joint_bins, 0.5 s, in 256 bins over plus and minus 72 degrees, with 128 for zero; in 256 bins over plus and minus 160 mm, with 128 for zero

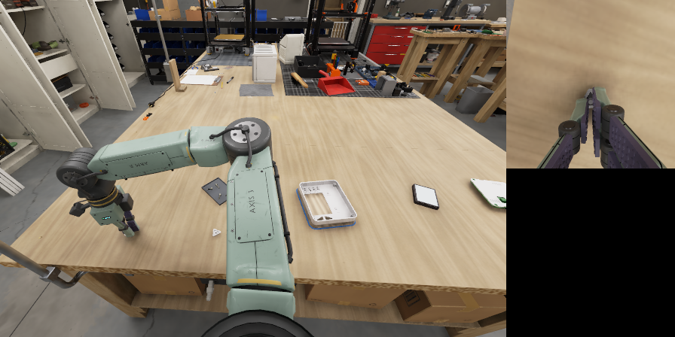R joints 1 103 -96 102 -79 81 -9, 555 385 22, 0 0 -100, 95 32 0, 4. Torso joints 581. Base. Camera 239 3 559, 75 3 -66, 5 -100 0

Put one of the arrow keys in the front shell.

137 134 139 133 136 136 123 3 128 128 128 128
